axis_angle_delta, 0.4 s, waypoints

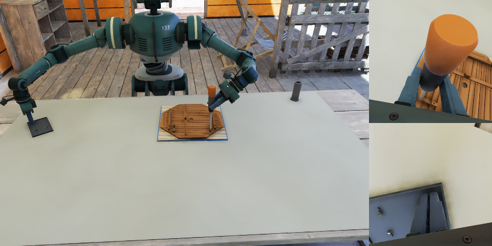R 376 -636 15, 0 0 -100, -85 -52 0, 2. L 520 257 159, 13 -78 -61, -99 -17 0, 29. Base. Camera 1610 95 793, -83 3 -55, 5 100 -1

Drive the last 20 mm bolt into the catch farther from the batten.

right position: 0.0 0.0 0.0; gripper: 0.0
left position: 0.0 0.0 -0.6; rotation: -0.18 0.82 -0.55 0.1; gripper: 0.0
